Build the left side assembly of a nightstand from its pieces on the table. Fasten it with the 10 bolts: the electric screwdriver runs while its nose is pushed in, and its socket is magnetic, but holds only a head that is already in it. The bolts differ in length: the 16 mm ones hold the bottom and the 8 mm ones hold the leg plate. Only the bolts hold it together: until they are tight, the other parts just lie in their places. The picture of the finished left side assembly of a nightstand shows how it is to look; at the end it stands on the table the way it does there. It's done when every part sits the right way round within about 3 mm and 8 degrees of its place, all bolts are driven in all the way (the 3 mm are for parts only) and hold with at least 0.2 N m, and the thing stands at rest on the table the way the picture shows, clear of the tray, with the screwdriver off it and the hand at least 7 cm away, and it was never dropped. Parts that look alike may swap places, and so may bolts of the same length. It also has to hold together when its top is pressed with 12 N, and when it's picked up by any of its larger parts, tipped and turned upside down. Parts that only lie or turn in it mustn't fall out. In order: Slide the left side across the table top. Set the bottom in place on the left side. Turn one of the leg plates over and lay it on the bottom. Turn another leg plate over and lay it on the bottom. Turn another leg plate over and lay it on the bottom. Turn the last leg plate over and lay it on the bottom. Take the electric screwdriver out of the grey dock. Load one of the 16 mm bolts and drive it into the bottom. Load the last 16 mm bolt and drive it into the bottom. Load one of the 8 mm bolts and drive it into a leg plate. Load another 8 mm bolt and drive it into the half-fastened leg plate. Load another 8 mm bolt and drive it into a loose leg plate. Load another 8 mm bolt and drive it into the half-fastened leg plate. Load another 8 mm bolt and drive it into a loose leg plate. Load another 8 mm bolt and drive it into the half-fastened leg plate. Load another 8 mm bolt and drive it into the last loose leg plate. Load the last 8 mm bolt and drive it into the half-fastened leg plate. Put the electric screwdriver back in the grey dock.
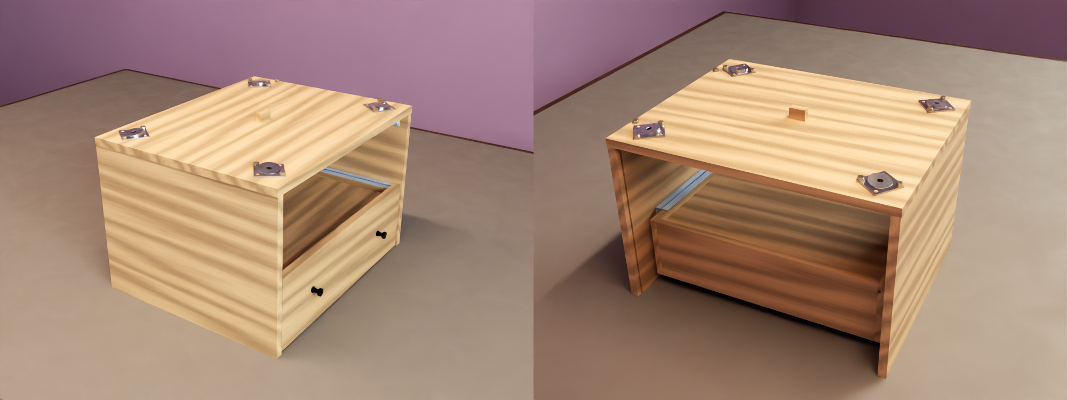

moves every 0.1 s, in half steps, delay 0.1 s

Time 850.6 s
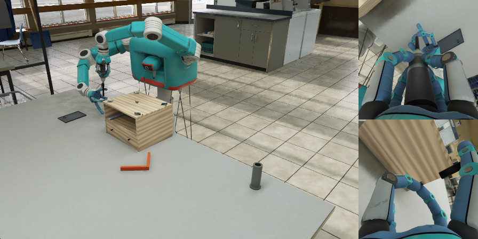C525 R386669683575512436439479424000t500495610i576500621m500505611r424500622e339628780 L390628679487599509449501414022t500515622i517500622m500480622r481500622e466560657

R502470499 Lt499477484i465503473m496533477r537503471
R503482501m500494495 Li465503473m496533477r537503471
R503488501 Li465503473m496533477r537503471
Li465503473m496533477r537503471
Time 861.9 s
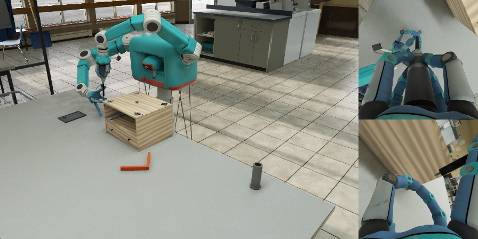C525 R385671682575512436439479424000t500495611i592500613m500505611r410500614e340629780 L390628679490599507575512435022t500515622i517500622m500480622r481500622e465552668

Lt499477485i464503472m497533477r537503471
R499496503 Lt499477485i464503472m497533477r537503471
R494492509 Lt499477485i464503472m497533477r537503471
R485488514i503500498 Lt499477485i464503472m497533477r537503471
R471482526499500503500t500499500i503500497m500501500 L504494502t499477485i464503472m497533477r537503471
R455476534498498508500t500496500i503500497m500505501 L507490500499500498500t499477485i464503472m497533477r537503471
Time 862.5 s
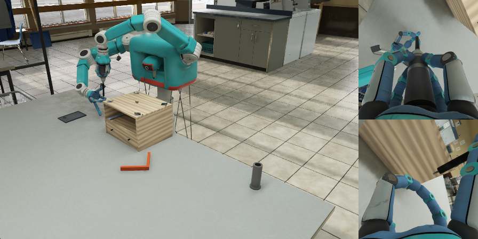C525 R384670684575512436439479424000t500495611i592500612m500505611r410500614e339628781 L390628679490599507575512435022t500515622i517500622m500480622r481500622e465552668

R443472537494496520500t500494500i503500497m500506501 L516484499t499477485i464503472m497533477r537503471
R436474537492492536500 L525478498499500498500t499477485i464503472m497533477r537503471
R433478532489488553500m500503500 L539470494497500499500t499477485i464503472m497533477r537503471
R432482523487482564500 L548466493496500498500t499477485i464503472m497534477r537503471
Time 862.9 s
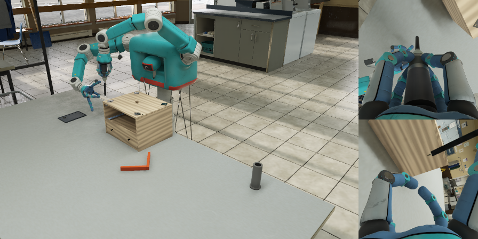C525 R374666690575519437443470424005t500490611i595500609m500509611r410500614e336618788 L393627679491599507575511435022t500515622i517500622m500480622r481500622e467550667

R433490515488476570500 L552462492498500497500t499477485i464503472m497534477r537502471
R434496509489472571500 L555464493497500495500t499477485i464503472m497533477r537502471
R437500503491466570500 L555464493t499477485i464503472m497534476r537502471
R437504498493462569500 L555464493498500497500t499477485i464503472m497534476r537502471
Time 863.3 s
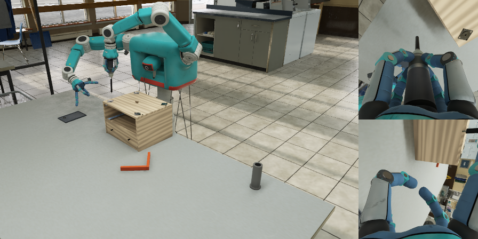C525 R359665695568548444476443421009t500489611i596500608m500511611r410500614e335605788 L403620677492600505575509435022t500515622i517500622m500480622r481500622e476542666

R439508494496458567500 L556466490497500495500t499477485i464503472m497534476r537502471
R437514491499454565500 L556468490497500495500t499477485i464503472m497534476r537502471
R440520489503450560500 L557470492498500497500t499477485i464503472m497534476r537502471
R444526487507446558500 L559472492498500497500t499477485i464503472m497534476r537502471
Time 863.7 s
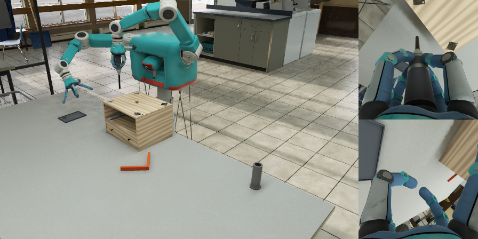C525 R344668695550577459531441426009t500489611i596500608m500511611r410500614e336598779 L415614675496600502575505434022t500515622i517500622m500480622r481500622e487536665

R448532486509444554500 L559476492497500495500t499477485i464503472m497534476r537502471
R452538486514442551500 L559482492495500496500t499477485i464503472m497534476r537502471
R457546485518444546500 L559492492496500498500t499477485i464503472m497534476r537502471
R463550484517448541500 L557504492498500497500t499477485i464503472m497534476r537502471
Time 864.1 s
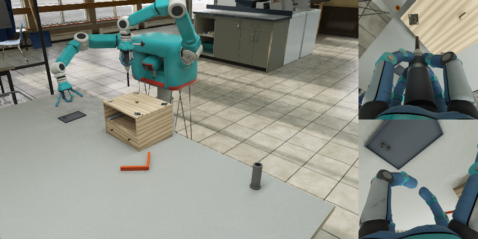C525 R329677692523596483582472451009t500489611i596500608m500511611r410500614e339598765 L429609672498600499575501434022t500515622i517500622m500480622r481500622e498532664

R470554486515458531500 L546516494498500497500t499477485i464502472m497534476r537502471
R477554491511470521500 L534524497498500497500t499477485i464502472m497534476r537502471
R488542496508484512500 L520526501t499477485i464502472m497534476r537502471
R496524498503494505500 L511522502t499477485i464502472m497534476r537502471
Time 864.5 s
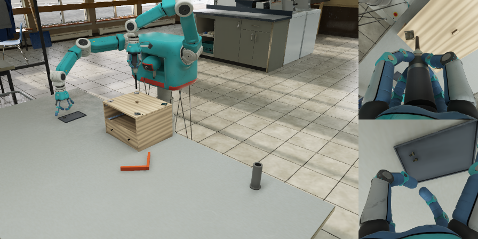C525 R322689689502600499598497479009t500489611i596500608m500511611r410500614e345605751 L439613671500600498575498434022t500515622i517500622m500480622r481500622e505531662

R500508500 L506512501t499477485i464502472m497534476r537502471
L503504501t499477485i464502472m497534476r537502471
Lt499477485i464502472m497534476r537502471
Lt499477485i464502472m497534476r537502471
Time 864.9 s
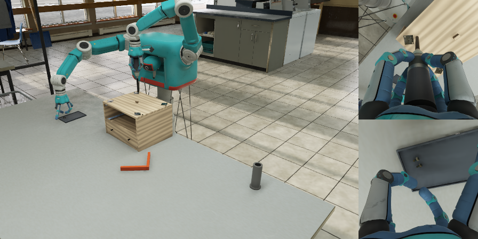C525 R321693689500600500598500482009t500489611i596500608m500511611r410500614e346608749 L440617670501600498575498434022t500515622i517500622m500480622r481500622e505532662

Lt499477485i464502472m497534476r537502471
Lt499477485i464502472m497534476r537502471
Lt499477485i464502472m497534476r537502471
Lt499477485i464502472m497534476r537502471
Lt499477485i464502472m497534476r537502471
Lt499477485i464502472m497534476r537502471
Lt499477485i464502472m497534476r537502471
Lt499477485i464502472m497534476r537502471
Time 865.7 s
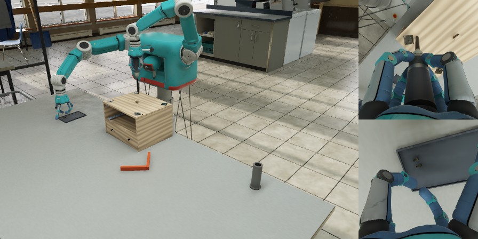C525 R321692689500600500598500482009t500489611i596500608m500511611r410500614e346608749 L440617670501600498575498434022t500515622i517500622m500480622r481500622e504532662

Lt499477485i464502472m497534476r537502471
Lt499477485i464502472m497534476r537502471
Lt499477485i464502472m497534476r537502471
Lt499477485i464502472m497534476r537502471
Lt499477485i464502472m497534476r537502471
L502496503t499477485i464502472m497534476r537502471
L503496508t499477485i464502472m497534476r537502471
L502496513t499477485i464502472m497534476r537502471
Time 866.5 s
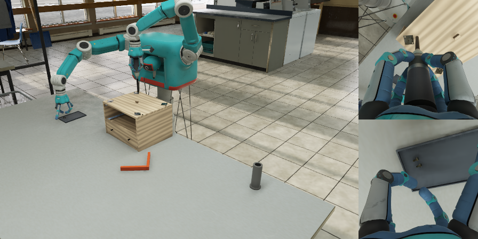C525 R321692689500600500598500481009t500489611i596500608m500511611r410500614e346608749 L440617671501600498575498434022t500515622i517500622m500480622r481500622e504532662

L500496519t499477485i464502472m497534476r537502471
L502496518t499477485i464502472m497534476r537502471
L502496513t499477485i464502472m497534476r537502471
L501496509t499477485i464502472m497534476r537502471
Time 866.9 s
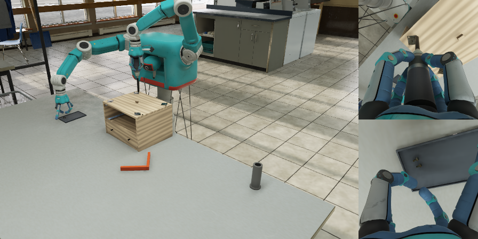C525 R321692689500600500598500481009t500489611i596500608m500511611r410500614e346608749 L440618674501600498575498434022t500515622i517500622m500480622r481500622e504531663

Lt499477485i464502472m497534476r537502471
L502496503t499477485i464502472m497534476r537502471
L501498502t499477485i464502472m497534476r537502471
L501498502t499477485i464502472m497534476r537502471
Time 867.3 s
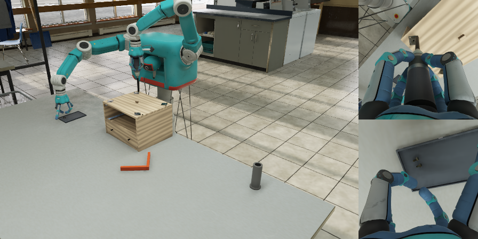C525 R321693689500600500598500481009t500489611i596500608m500511611r410500614e346608749 L440618674501600498575498434022t500515622i517500622m500480622r481500622e503531664

L501500502t499477485i464502472m497534476r537502471
L501500502t499477485i464502472m497534476r537502471
L501500502t499477485i464502472m497534476r537502471
Lt499477485i464502472m497534476r537502471
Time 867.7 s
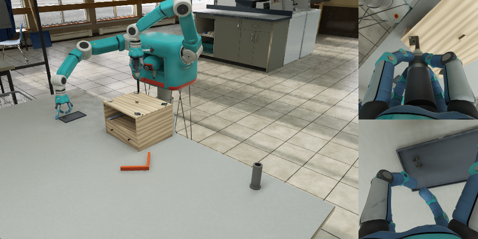C525 R321692689500600500598500481009t500489611i596500608m500511611r410500614e346608749 L440619674501600498575498434022t500515622i517500622m500480622r481500622e503531663

L501498502t499477485i464502472m497534476r537502471
L501498502t499477485i464502472m497534476r537502471
Lt499477485i464502472m497534476r537502471
Lt499477485i464502472m497534476r537502471
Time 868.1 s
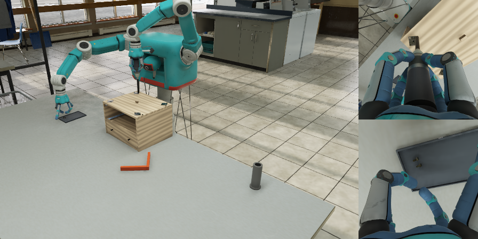C525 R321692689500600500598500481009t500489611i596500608m500511611r410500614e346608749 L440619674501600498575498434022t500515622i517500622m500480622r481500622e502531663

Lt499477485i464502472m497534476r537502471
Lt499477485i464502472m497534476r537502471
Lt499477485i464502472m497534476r537502471
Lt499477485i464502472m497534476r537502471
L503498501t499477485i464502472m497534476r537502471
L503504501t499477485i464502472m497534476r537502471
L501506502t499477485i464502472m497534476r537502471
L501510502t499477485i464502472m497534476r537502471
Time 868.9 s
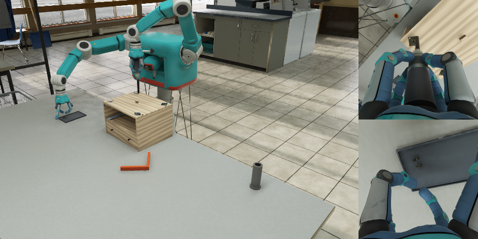C525 R321692689500600500598500481009t500489611i596500608m500511611r410500614e346608749 L440620674501600498575498434022t500515622i517500622m500480622r481500622e502531663

Lt499477485i464502472m497534476r537502471
Lt499477485i464502472m497534476r537502471
Lt499477485i464502472m497534476r537502471
Lt499477485i464502472m497534476r537502471
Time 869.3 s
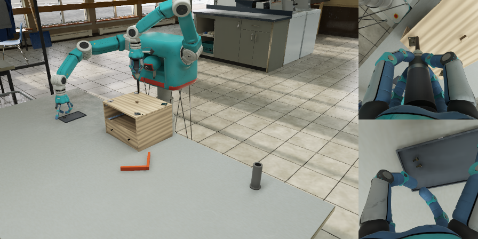C525 R321692689500600500598500481009t500489611i596500608m500511611r410500614e346608749 L440621674501600498575498434022t500515622i517500622m500480622r481500622e502532663

Lt499477485i464502472m497534476r537502471
L503506501t499477485i464502472m497534476r537502471
R500496500 Lt499477485i464502472m497534476r537502471
Lt499477485i464502472m497534476r537502471
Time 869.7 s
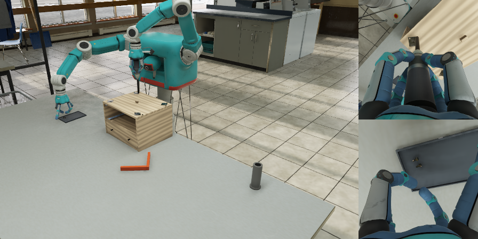C525 R321692689500600500598500481009t500489611i596500608m500511611r410500614e346608749 L440621674501600498575498434022t500515622i517500622m500480622r481500622e502532663

Lt499477485i464502472m497534476r537502471
L503506501t499477485i464502472m497534476r537502471
Lt499477485i464502472m497534476r537502471
Lt499477485i464502472m497534476r537502471
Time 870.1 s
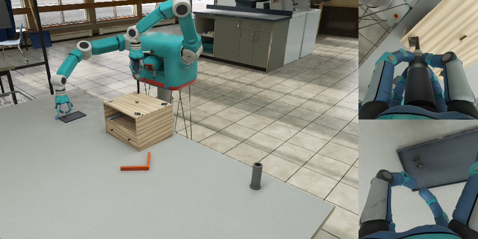C525 R321692689500600500598500481009t500489611i596500608m500511611r410500614e346608749 L440621674500600498575498434022t500515622i517500622m500480622r481500622e502532663

L501506502t499477485i464502472m497534476r537502471
Lt499477485i464502472m497534476r537502471
Lt499477485i464502472m497534476r537502471
L503506501t499477485i464502472m497534476r537502471
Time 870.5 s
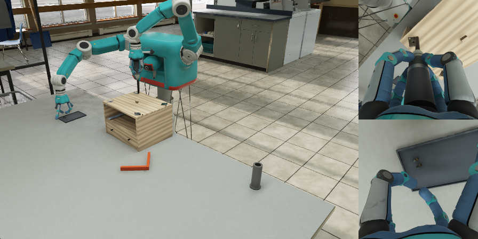C525 R321692689500600500598500481009t500489611i596500608m500511611r410500614e346608749 L440621674501600498575498434022t500515622i517500622m500480622r481500622e502532663

Lt499477485i464502472m497534476r537502471
Lt499477485i464502472m497534476r537502471
L503506501t499477485i464502472m497534476r537502471
Lt499477485i464502472m497534476r537502471
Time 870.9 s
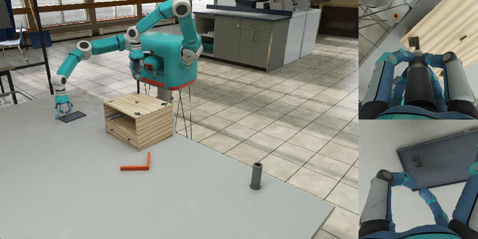C525 R321692689500600500598500481009t500489611i596500608m500511611r410500614e346608749 L440621674501600498575498434022t500515622i517500622m500480622r481500622e501532663

Lt499477485i464502472m497534476r537502471
Lt499477485i464502472m497534476r537502471
L503506501t499477485i464502472m497534476r537502471
Lt499477485i464502472m497534476r536502472
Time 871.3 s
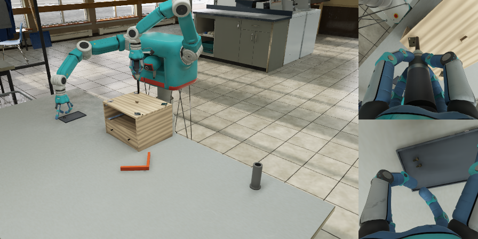C525 R321692689500600500598500481009t500489611i596500608m500511611r410500614e346608749 L440622674501600498576498435022t500515622i517500622m500480622r481500622e501532663

Lt499477485i464502472m497534476r536502472
Lt499477485i464502472m497534476r536502472
Lt499477485i464502472m497534476r537502471
Lt499477485i464502472m497534476r537502471
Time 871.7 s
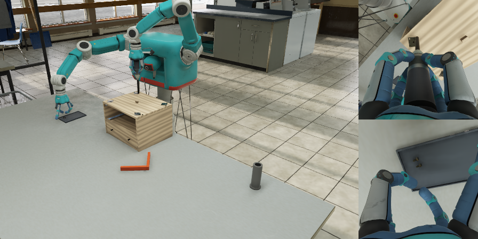C525 R321692689500600500598500481009t500489611i596500608m500511611r410500614e346608749 L440622674500600498576498434022t500515622i517500622m500480622r481500622e502532663

Lt499477485i464502472m497534476r536502472
Lt499477485i464502472m497534476r536502472
Lt499477485i464502472m497534476r536502472
Lt499477485i464502472m497534476r537502472
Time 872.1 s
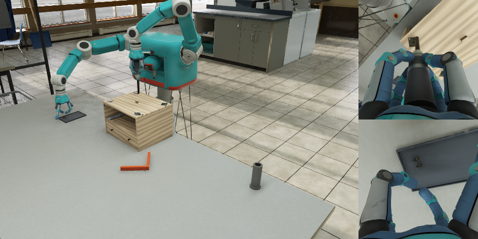C525 R321692689500600500598500481009t500489611i596500608m500511611r410500614e346608749 L440622674500600498575498434022t500515622i517500622m500480622r481500622e502532663

Lt499477485i464502472m497534476r537502472
Lt499477485i464502472m497534476r536502472
Lt499477485i464502472m497534476r536502472
Lt499477485i464502472m497534476r537502472
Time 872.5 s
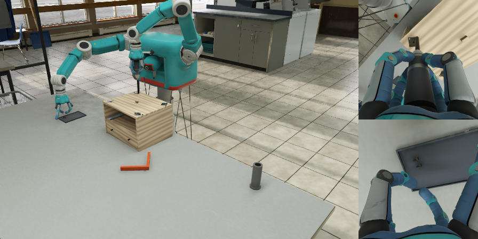C525 R321692689500600500598500481009t500489611i596500608m500511611r410500614e346608749 L440622674500600498575498434022t500515622i517500622m500480622r481500622e502532663

R500498500 Lt499477485i464502472m497534476r537502472
R499502503501500502500 Lt499477485i464502472m497534476r536502472
R499510506501500504500 Lt499477485i464502472m497534476r536502472
R497518509501500504500 Lt499477485i464502472m497534476r537502472
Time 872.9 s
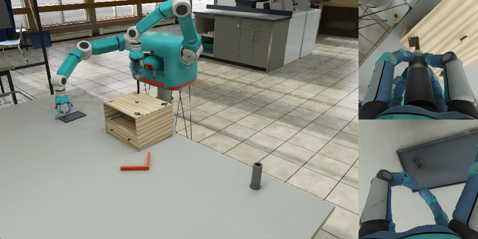C525 R321693689499600501598501482009t500489611i596500608m500511611r410500614e346608749 L440622674500600498575498434022t500515622i517500622m500480622r481500622e502532663

R495524510502500506500 Lt499477485i464502472m497534476r537502472
R495526510502500506500 Lt499477485i464502472m497534476r536502472
R495524508499500506500 Lt499477485i464502472m497534476r536502472
R496520505 Lt499477485i464502472m497534476r537502472
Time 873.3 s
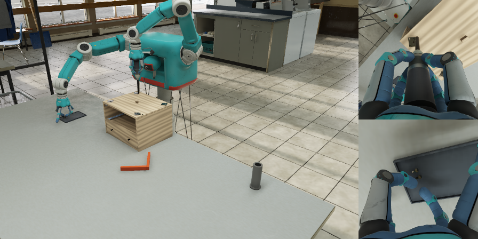C525 R320698691496600501598505482009t500489611i596500608m500511611r410500614e346610749 L440622674500600498575498434022t500515622i517500622m500480622r481500622e502532663

R499516503501500502500 Lt499477485i464502472m497534476r537502472
R500512500 Lt499477485i464502472m497534476r536502472
R500508500 Lt499477485i464502472m497534476r536502472
R500504500 Lt499477485i464502472m497534476r537502472
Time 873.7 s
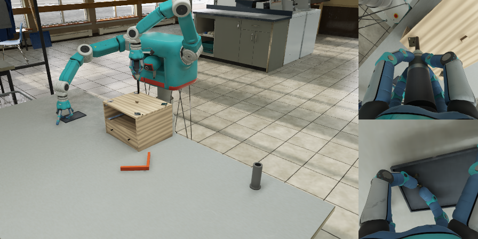C525 R319703692494600502598506482009t500489611i596500608m500511611r410500614e347613749 L440622674500600498575498434022t500515622i517500622m500480622r481500622e502532663

Lt499477485i464502472m497534476r537502472
Lt499477485i464502472m497534476r536502472
L500508500t499477485i464502472m497534476r536502472
R501500502m500501502 Lt499477485i464502472m497534476r536502472
Lt499477485i464502472m497534476r537502471
Rm500502502 L503506501t499477485i464502472m497534476r537502471
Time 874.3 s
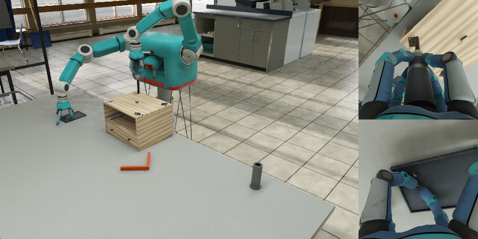C525 R319703692494600501598506481008t500489611i596500608m500510610r410500614e347614749 L440622674500600498575498434022t500515622i517500622m500480622r481500622e501532663

Lt499477485i464502472m497534476r537502472
Rt500505500m500497501r494500495 Lt499477485i464502472m497534476r536502472
Rm500496501 Lt499477485i464502472m497534476r536502472
Rt500505500 Lt499477485i464502472m497534476r536502472
Rt500505500m500496501 Lt499477485i464502472m497534476r537502472
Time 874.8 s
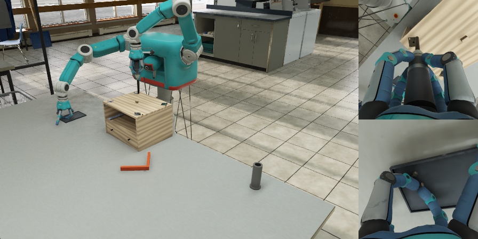C525 R319703692494600501598506482000t500493611i596500608m500507610r406500610e347614749 L440622674500600498575498434022t500515622i517500622m500480622r481500622e501532663

Rt500501500m500500501 Lt499477485i464502472m497534476r537502472
Rt500499500i499500501m500500499 Lt499477485i464502472m497534476r536502472
Rt500499499i498500502m500500499r501500501 Lt499477485i464502472m497534476r536502472
L501508502t499477485i464502472m497534476r536502472
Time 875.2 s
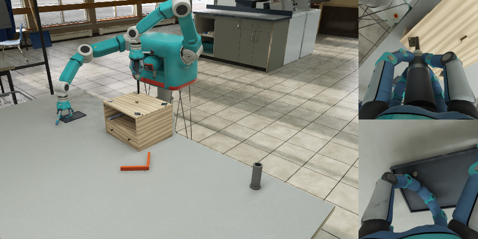C525 R319703692494600501598506482000t500494611i596500609m500506610r404500609e347614749 L440622674500600498575498434022t500515622i517500622m500480622r481500622e502532663

Ri498500502 Lt499477485i464502472m497534476r537502472
Rt500501499m500498499 Lt499477485i464502472m497534476r536502472
Rt500503498i496500503m500496498r503500502 L502506499t499477485i464502472m497534476r536502472
Ri495500504r504500504 Lt499477485i464502472m497534476r536502472
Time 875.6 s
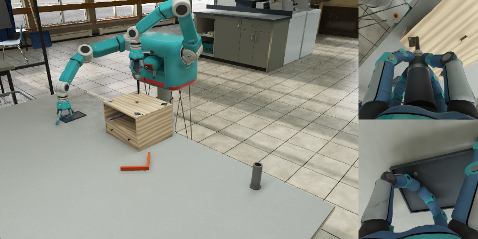C525 R319703692494600501598506482000t500494610i594500611m500506610r405500610e347614749 L440622675500600498575498434022t500515622i517500622m500480622r481500622e501532663

Ri495500504r504500503 Lt499477485i464502472m497534476r537502472
Ri495500504r505500504 Lt499477485i464502472m497534476r537502471
R500496500t500503498i495500504m500495497r505500504 Lt499477485i464502472m497534476r537502472
R500490500r506500504 Lt499477485i464502472m497534476r536502472
